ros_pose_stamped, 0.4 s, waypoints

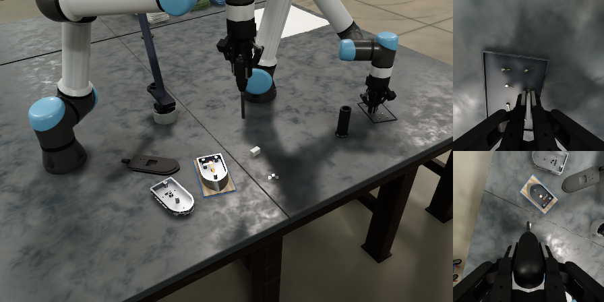R 434 114 364, 0 -1 -100, -91 -43 0, 35. L 442 704 28, 0 0 -100, -21 -98 0, 6. Camera 1306 -400 865, -70 36 -62, 49 87 -5
right_pose: {position: {x: 0.4335, y: 0.1140, z: 0.3642}, orientation: {x: 0.844, y: -0.536, z: 0.004, w: 0.001}}
right_gripper: {position: 0.0355}
left_pose: {position: {x: 0.4422, y: 0.7038, z: 0.0282}, orientation: {x: -0.994, y: 0.106, z: -0.002, w: 0.001}}
left_gripper: {position: 0.0060}

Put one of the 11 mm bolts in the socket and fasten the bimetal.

right_pose: {position: {x: 0.4335, y: 0.1140, z: 0.3652}, orientation: {x: 0.844, y: -0.536, z: 0.004, w: 0.001}}
right_gripper: {position: 0.0000}
left_pose: {position: {x: 0.4422, y: 0.7040, z: 0.0282}, orientation: {x: -0.994, y: 0.106, z: -0.002, w: 0.001}}
left_gripper: {position: 0.0000}
